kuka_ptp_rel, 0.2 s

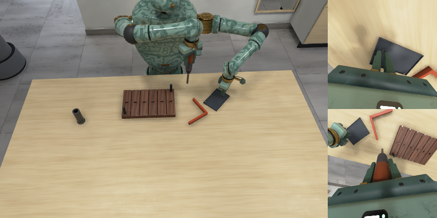R joints 134 -10 -83 70 -109 125 11, 440 120 297, 1 0 -100, 50 -87 0, 34. L joints 118 75 -115 123 -122 92 78, 435 347 31, 0 0 -100, 84 -55 0, 9. Torso joints 182. Base. Camera 1361 -21 1190, -58 0 -82, 2 100 -1

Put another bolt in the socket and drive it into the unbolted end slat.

R: GRIP(0.0)
L: PTP_REL {A1 -1.14, A2 -0.31, A3 -0.17, A4 -0.02, A5 -0.44, A6 -1.22, A7 0.99}
L: GRIP(9.4)
